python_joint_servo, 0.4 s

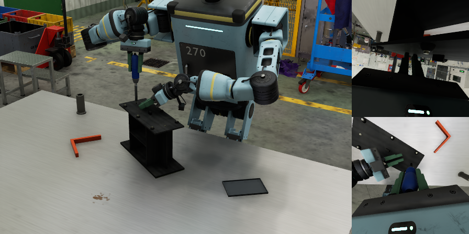R joints 91 40 -55 126 88 -114 67, 384 -175 343, 13 3 -99, 23 -97 0, 29. L joints 87 22 -94 111 45 -32 -151, 408 -124 205, 22 -80 -55, 96 26 0, 10. Torso joints 481. Base. Camera 1841 858 966, -78 -45 -42, -50 86 1
right.servo_j([1.588, 0.705, -0.961, 2.207, 1.529, -1.992, 1.167])
right.gripper.move(0.029)
left.servo_j([1.512, 0.385, -1.644, 1.930, 0.783, -0.563, -2.635])
left.gripper.move(0.010)
torso.move(0.481)
base.move(0.000, 0.000, 0.000)

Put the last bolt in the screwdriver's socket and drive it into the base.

right.servo_j([1.586, 0.706, -0.961, 2.208, 1.528, -1.990, 1.166])
right.gripper.move(0.000)
left.servo_j([1.512, 0.382, -1.649, 1.925, 0.786, -0.567, -2.637])
